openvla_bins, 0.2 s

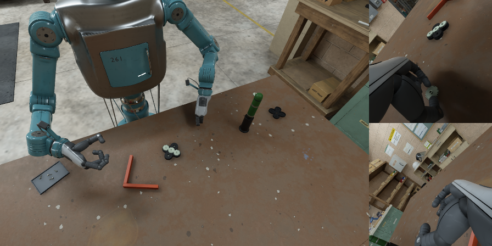R -246 79 629, 90 -32 28, 42 82 -40, 25, tips 17 19 107, 16 75 107, 6 44 74. L 68 -10 944, -3 61 79, 9 -78 61, 12, tips 17 -28 107, 18 -66 107, 6 -44 64. Base. Camera 744, 3 -61 -79

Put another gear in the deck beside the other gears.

128 128 128 128 128 128 66 128 128 128 128 128 128 128 128 128 128 126 125 128 128 128 0 128 128 128 128 128 128 128 128 128 128 128 128
